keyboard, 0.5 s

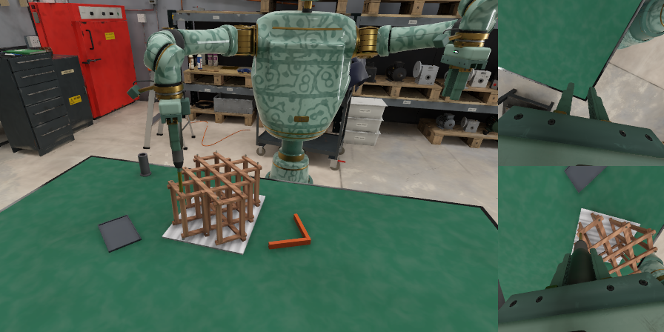R -184 299 689, 2 100 0, -20 0 98, 34. L 556 182 785, 0 100 0, 3 0 100, 26. Base. Camera 628, 1 47 88, 100 -2 0

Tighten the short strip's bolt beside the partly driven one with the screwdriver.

R> f5 x10
